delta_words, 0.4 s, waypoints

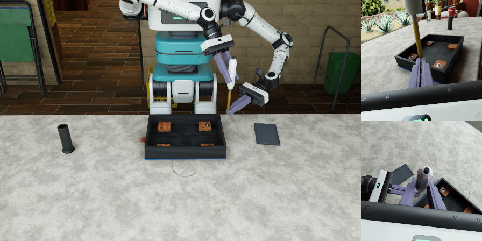R 199 525 1078, 39 76 -52, -79 0 -61, 28. L 206 679 1087, -77 26 -58, -60 0 80, 1. Base. Camera 781, 0 56 83, 100 0 0

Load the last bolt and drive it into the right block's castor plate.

R right 0 tipaway 0 close 28 L right 0 tipaway 0 open 13 B500500500
